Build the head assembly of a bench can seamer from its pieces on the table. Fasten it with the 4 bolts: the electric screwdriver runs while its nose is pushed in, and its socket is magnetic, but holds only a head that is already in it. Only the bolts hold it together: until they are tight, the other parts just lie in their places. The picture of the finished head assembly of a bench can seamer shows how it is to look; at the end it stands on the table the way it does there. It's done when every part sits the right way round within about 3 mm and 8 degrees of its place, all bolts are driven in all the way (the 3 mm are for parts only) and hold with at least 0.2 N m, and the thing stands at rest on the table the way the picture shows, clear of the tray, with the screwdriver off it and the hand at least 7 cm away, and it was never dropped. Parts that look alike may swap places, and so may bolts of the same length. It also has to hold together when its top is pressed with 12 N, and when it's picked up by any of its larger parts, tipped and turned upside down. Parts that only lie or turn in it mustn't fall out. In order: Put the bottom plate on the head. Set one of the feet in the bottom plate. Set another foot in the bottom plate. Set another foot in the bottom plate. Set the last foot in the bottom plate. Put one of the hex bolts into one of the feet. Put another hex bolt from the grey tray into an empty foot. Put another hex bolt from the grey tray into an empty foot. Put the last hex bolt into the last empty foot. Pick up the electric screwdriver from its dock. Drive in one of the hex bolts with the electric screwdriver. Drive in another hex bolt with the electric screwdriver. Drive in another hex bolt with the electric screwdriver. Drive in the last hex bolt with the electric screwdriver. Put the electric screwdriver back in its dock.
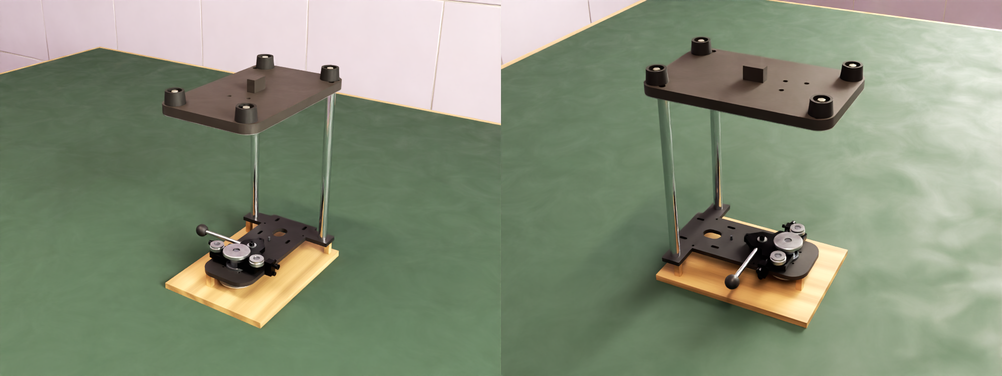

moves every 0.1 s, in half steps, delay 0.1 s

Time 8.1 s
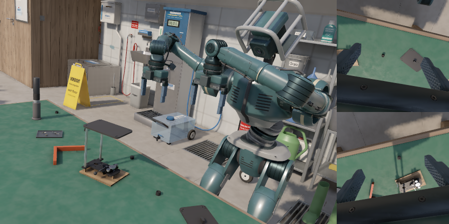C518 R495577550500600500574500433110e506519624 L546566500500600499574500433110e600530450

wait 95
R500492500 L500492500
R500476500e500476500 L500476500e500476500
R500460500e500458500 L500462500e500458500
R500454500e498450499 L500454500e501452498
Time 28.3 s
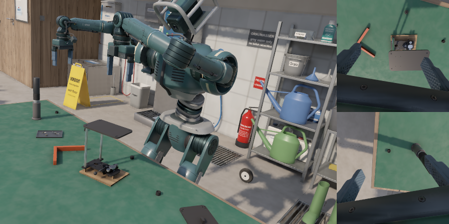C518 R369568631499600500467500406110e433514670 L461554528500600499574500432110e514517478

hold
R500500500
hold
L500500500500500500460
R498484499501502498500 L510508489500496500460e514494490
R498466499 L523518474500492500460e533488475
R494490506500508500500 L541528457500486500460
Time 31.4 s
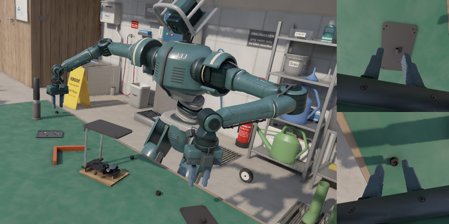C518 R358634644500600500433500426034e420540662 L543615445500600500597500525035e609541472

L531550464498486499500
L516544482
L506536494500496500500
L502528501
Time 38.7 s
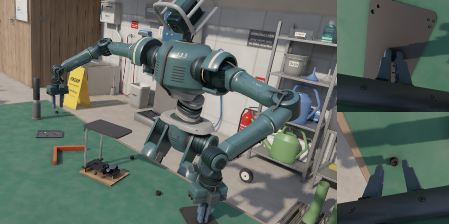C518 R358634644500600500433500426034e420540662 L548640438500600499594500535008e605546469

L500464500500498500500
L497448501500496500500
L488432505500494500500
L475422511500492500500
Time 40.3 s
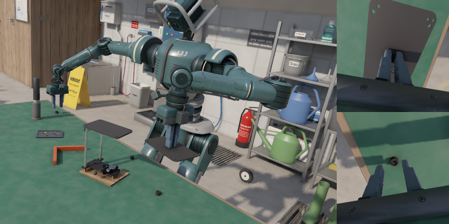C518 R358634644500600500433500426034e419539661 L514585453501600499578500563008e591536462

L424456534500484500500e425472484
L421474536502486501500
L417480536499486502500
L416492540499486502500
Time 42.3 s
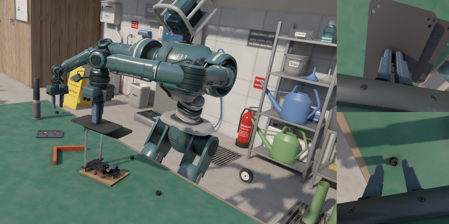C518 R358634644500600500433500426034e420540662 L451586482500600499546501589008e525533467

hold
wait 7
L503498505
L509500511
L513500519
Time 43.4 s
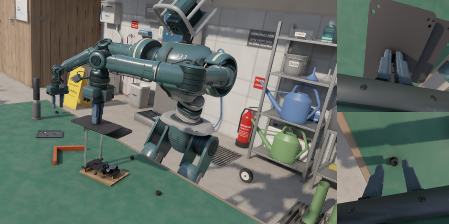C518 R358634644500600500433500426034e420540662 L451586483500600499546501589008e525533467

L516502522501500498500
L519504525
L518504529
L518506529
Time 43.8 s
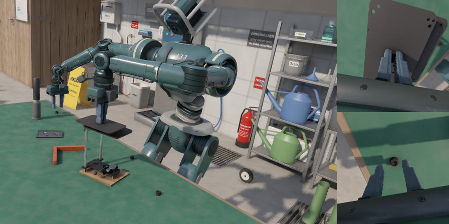C518 R358634644500600500433500426034e420540662 L454587487501600499547500588008e527534466

L518508529
L515508524
L510510516
L506510508
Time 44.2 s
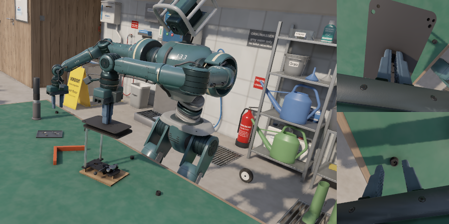C518 R358634644500600500433500426034e420540662 L458589493501600499547500588008e528535465

L503510503
L502506501
L500504500
L500504500
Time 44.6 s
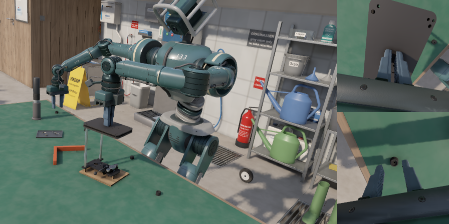C518 R358634644500600500433500426034e420540662 L459591494501600499547500588008e528536465

L500502500
L500500500
L500500500
hold
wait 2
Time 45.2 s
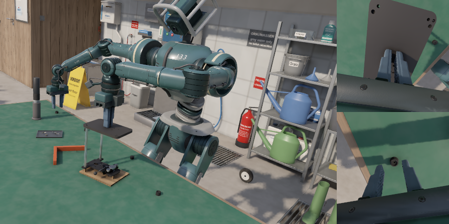C518 R358634644500600500433500426034e420540662 L459592494501600499547500588008e528537465

hold
hold
hold
hold
L500500500
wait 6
L500500500499500502521
L500502500
hold
hold
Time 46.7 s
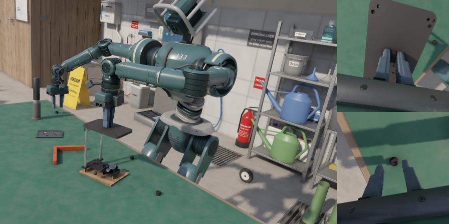C518 R358634644500600500433500426034e420540662 L459593494500600499547500588016e529537465

hold
hold
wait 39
R500500500500500500503 L500498500500500500506
R497508501 L502482501
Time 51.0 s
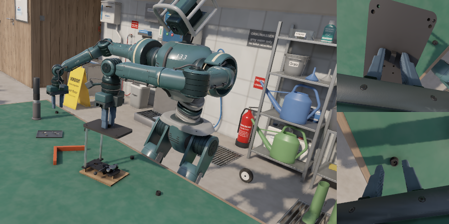C518 R358634644500600500433500426034e420540662 L459593494500600499547501588029e529537465

R495518503500502500495 L505464497500502500500
R495524503 L525454487500504500500
R496524501 L552452475500506500500
R498520499 L577468464500508500500
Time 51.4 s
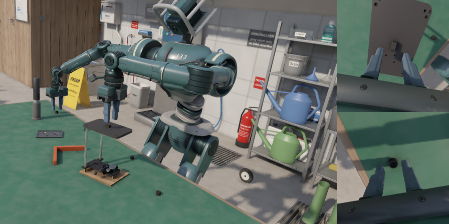C518 R357638645500600500433500426032e419543661 L463585493500600499549501587035e531534464

R500516500 L591486458500508500500
R502512501 L596498455501508498500
R502508501 L594504457501508498500
R500504500 L584528460501510498500
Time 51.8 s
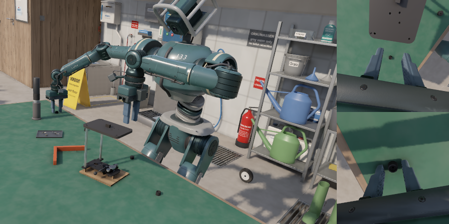C518 R357641645500600500433500426032e418545660 L482582484500600499554501584035e551533458

R498502499499500502496 L575556463501510498500
R498502499 L565578468501508498500e571528500
R500500500500500500496 L557588474500508500500
L550590476500508500500
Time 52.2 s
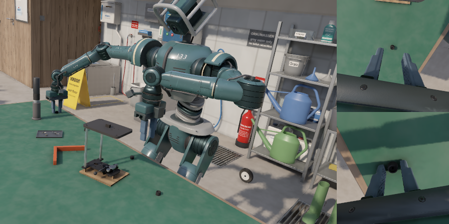C518 R357642645500600500433500426024e418546660 L498595476500600500559500580035e569538457

R500500500500500500496 L549590478500508500500
L547588479498508499500
R500500500500500500496 L543588482498508499500
L534584486500508500500
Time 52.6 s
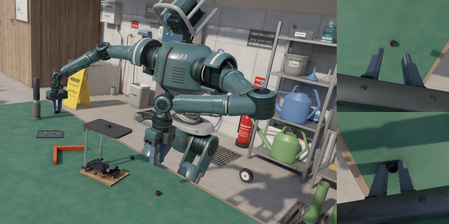C518 R357642645500600500433500426018e418545660 L508615472500600499565500576035e581545459

R500500500500500500496 L525574489500506500500
L513556494
L503540499
L500528500
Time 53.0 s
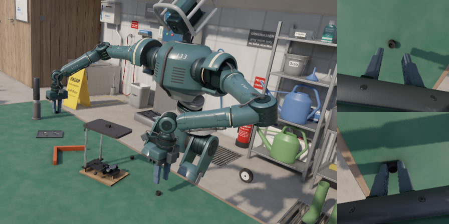C518 R357642645500600500433500426018e418545660 L513629470501600499567500574035e584550461

L500522500
L500512500500502500500
hold
L500500500
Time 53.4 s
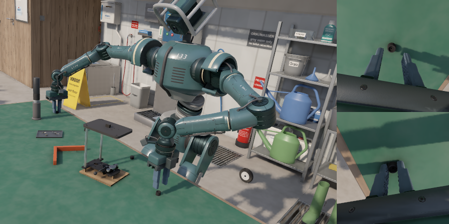C518 R357642645500600500433500426018e418545660 L513633470501600499568500574035e583552461

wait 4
R500492500
R501480498500498500500
R504462495
R509448486
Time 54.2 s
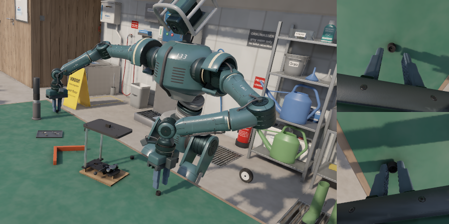C518 R357639644500600500433500426018e419544660 L513633470500600499568500574035e583552461

R525444462
R542448436
R551456420
R555462415
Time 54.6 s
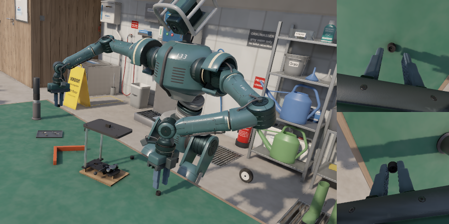C518 R364627634499600500433500426018e421535664 L513633470500600499568500574035e583552461

R555466415
R554468417
R553470418
R553470418
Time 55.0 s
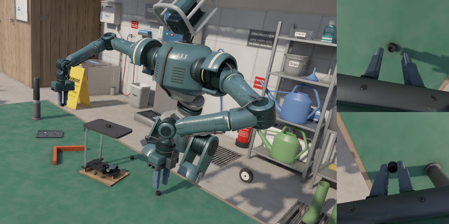C518 R376620616499600500433500426018e423532665 L513633470501600499568500574035e583552461

R553468420
R553468420
R555470419
R556472417
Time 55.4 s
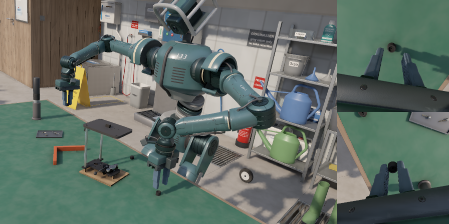C518 R388613599499600500433500426018e421535663 L513633470500600499568500574035e583552461

R557470415
R556468417
R554468417
R554468417
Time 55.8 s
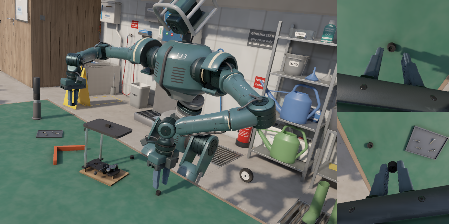C518 R400606581500600500433500426018e416546656 L513633470500600499568500574035e583552461

R557468415e465556419
R557468413 Le499494497
R557468415
R556468417e473508401
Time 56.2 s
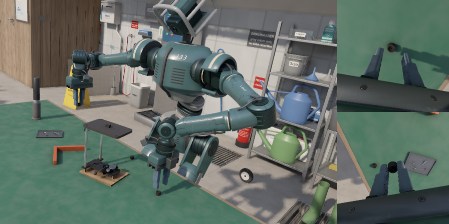C518 R413599563499600500433500426018e409559639 L513633470500600499568500574035e583552460

R555470419e474480405
R555470419e477466407
R556470417e484458405
R555468415e491448403
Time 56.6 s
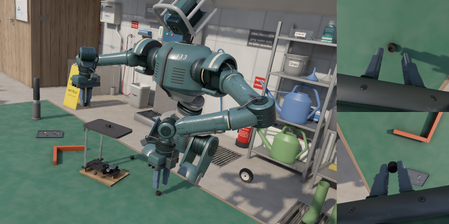C518 R425592545499600500433500426018e404557617 L513633470501600499568500574035e583552460

R555468415e498446403
R554468417e507448406
R556468417 Le502500501
R557470420e526468407
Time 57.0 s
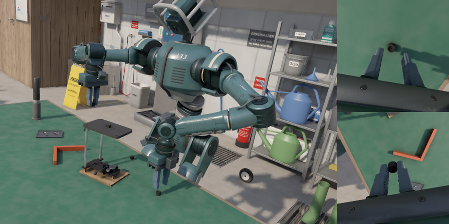C518 R437585527500600500433500426018e404546595 L513633470500600499568500574035e583551460

R552482429e527462423 Le502506501
R541488438
R526506458e519490462
R514518477
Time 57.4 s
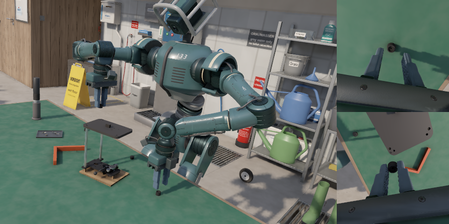C518 R448582512500600500433500425018e410539577 L513633470501600499568500574035e583552460

R505524491
R501522498
R500512500
R499504502
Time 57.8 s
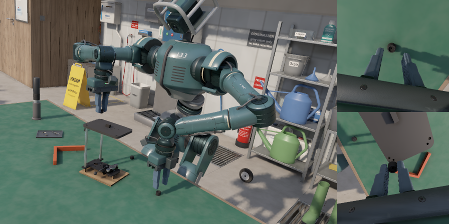C518 R449586510500600500433500426018e411540575 L513633470500600499568500574035e582551460

hold
hold
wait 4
R498504499
R499512497
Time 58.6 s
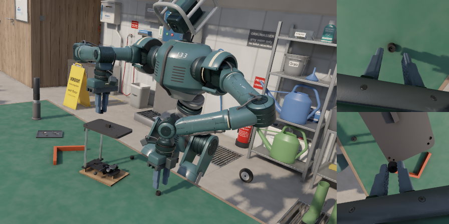C518 R449586510500600500433500425018e411540575 L513633470500600499568500574035e583551460

R499518497
R501520498
R500518500
R500516500
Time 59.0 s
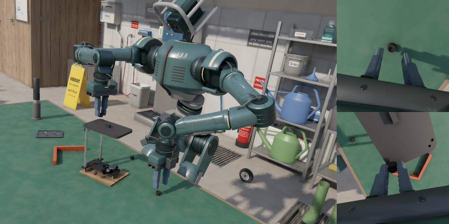C518 R449590510500600500433500426018e411542575 L513633470500600499568500574035e583551460

R500512500
R500508500
R500506500
R500504500
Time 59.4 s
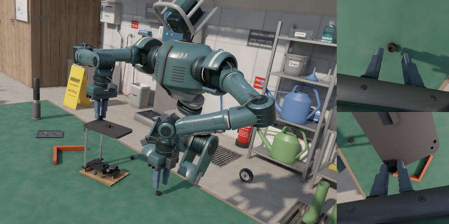C518 R449592510500600500433500425018e411543575 L513633470500600499568500574035e583551460

R500504500
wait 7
R500502500
hold
R500502500
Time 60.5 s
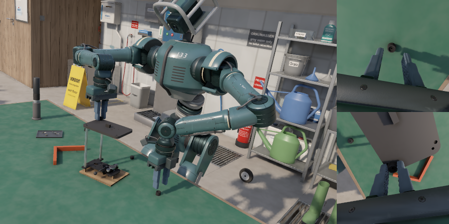C518 R449593510500600500433500426018e411543575 L513633470500600499568500574035e583551460

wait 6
R500504500500500500514
R500504500500500500513
hold
hold
hold
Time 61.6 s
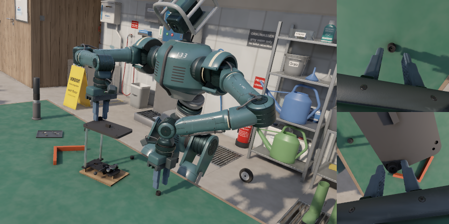C518 R449594510500600500433500426031e411544575 L513633470500600499568500574035e583551460

hold
hold
hold
R499500502
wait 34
R500496500500500500504 L500502500500500500503
R500478500 L498510499
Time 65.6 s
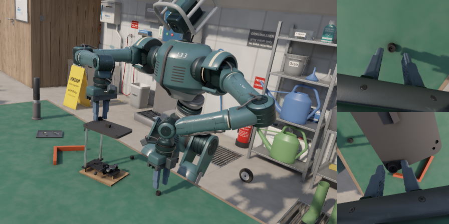C518 R449594510500600500433500426031e411544575 L513633470500600499568500574035e583551460

R498460506 L499520497500500500496
R485466533 L501524498
R469488564 L500524500
R460514584 L499520502
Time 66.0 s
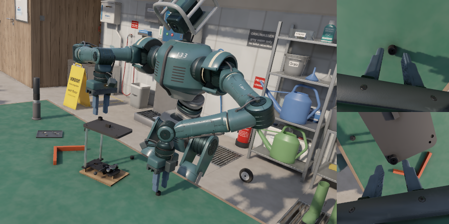C518 R447588513500600500433500425035e409541578 L513637470500600499568500574034e582552460

R461532590 L498514499
R464544591 L500510500
R467548590 L500506500
R465548590 L500504500500500500503
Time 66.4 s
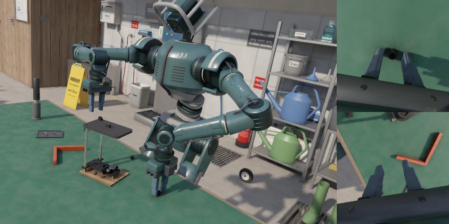C518 R439593532500600499433499426035e403544598 L513640470500600499568500574034e581554461

R464548591 L500502500500500500496
R466548592 L500502500500500500496
R467546590
R463546589 L500500500500500500496
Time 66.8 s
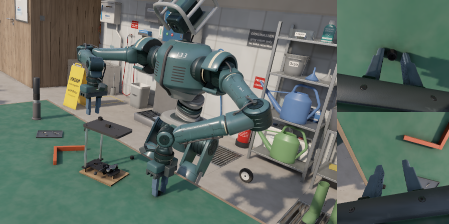C518 R431604552500600499433499426035e403547621 L513641470500600499568500574032e580554461

R461546588
R463544589 L500498500500500500496
R466542588
R466546588 L501500498500500500496
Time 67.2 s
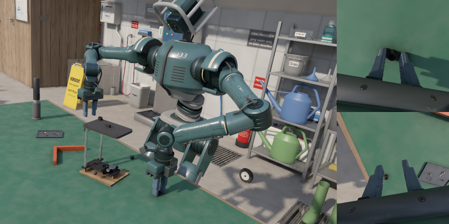C518 R423614571500600500433500425035e409546644 L513641470500600499568500574025e581554461

R464550585
R469552572 L500500500500500500496
R477550553
R486544529 L500500500500500500496
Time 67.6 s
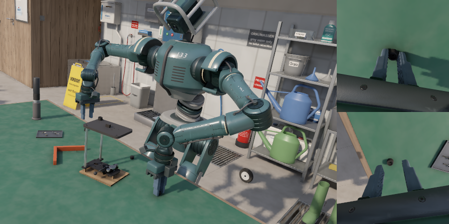C518 R415624588500600500433500425035e417541658 L513640470500600499568500574018e581554461

R495538509
R500528500
R500518500
R500510500
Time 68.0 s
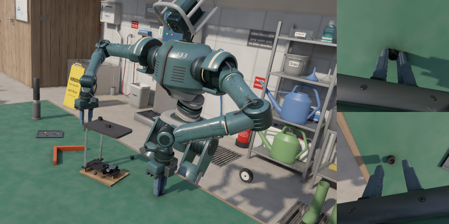C518 R414633592500600500433500425035e417542659 L513640470500600499568500574017e581554461

hold
hold
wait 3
L500496500
L500488500
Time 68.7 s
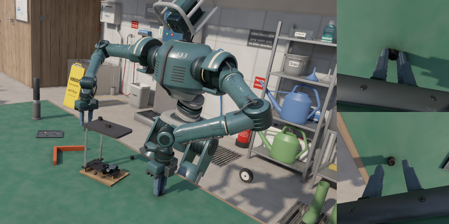C518 R414634592500600500433500426035e417543658 L513640470500600499568500574017e581554461

L498474499
L496456501
L486440504
L468424507
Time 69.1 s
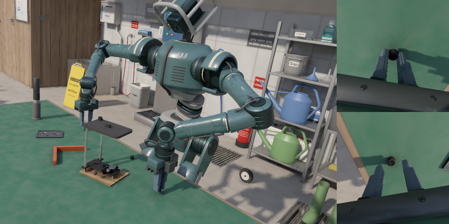C518 R414634592500600500433500426035e417543658 L512635470500600499568500573017e582552460

L451416509
L441416513
L436418515e443470488
L434418515
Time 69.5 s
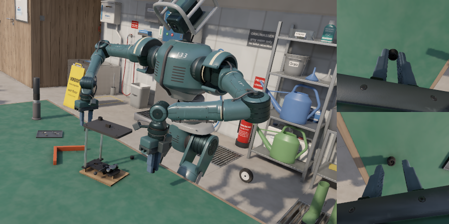C518 R414634592500600500433500426035e417543658 L503617472500600499568500574017e576547458

L432418514
L431418512
L431420512
L432420514
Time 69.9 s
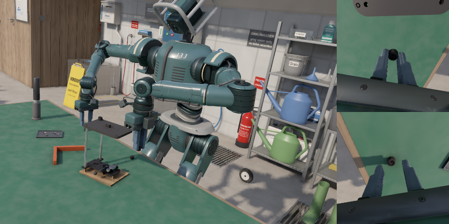C518 R414634592500600500433500426035e417543658 L488600474500600499568500574017e562541457

L436426515
L443438513
L453460510
L469490505
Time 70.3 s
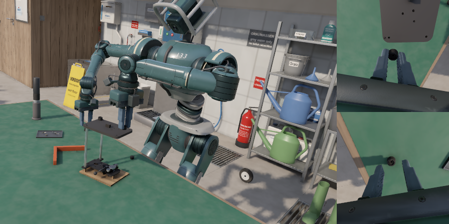C518 R414634592500600500433500426035e417543658 L475584477501600499568500574017e547534459

L484512503
L496520501
L500516500
L502508501
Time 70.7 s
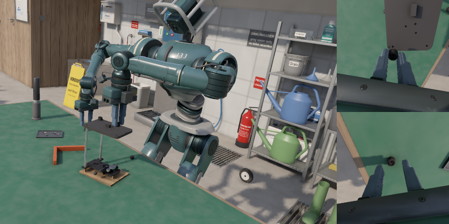C518 R414634592500600500433500426035e417543658 L470584478500600499568500574017e543534460

hold
hold
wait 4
L500502500
L498508499
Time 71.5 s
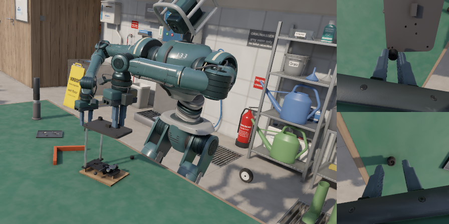C518 R414634592500600500433500426035e417543658 L470585478500600499568500574017e543534460

L498514499
L498516499
L500518500
L500518500
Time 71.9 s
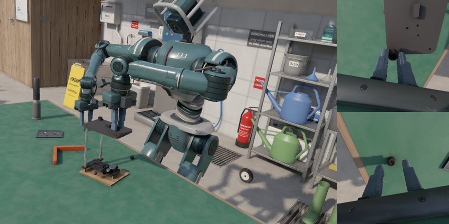C518 R414634592500600500433500426035e417543658 L470588478500600499568500574017e543536460

L501516498e503500499
L501510498
L502508501
L501508503
